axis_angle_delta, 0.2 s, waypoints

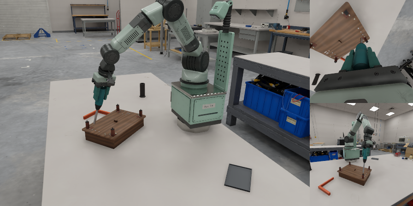R 530 7 247, 22 -23 -95, 94 31 15, 37. Camera 673 1123 659, -33 -87 -37, -94 35 1

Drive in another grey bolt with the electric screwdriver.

position: 0.2 1.7 1.7; rotation: 0.70 0.71 0.05 8.1; gripper: 0.0
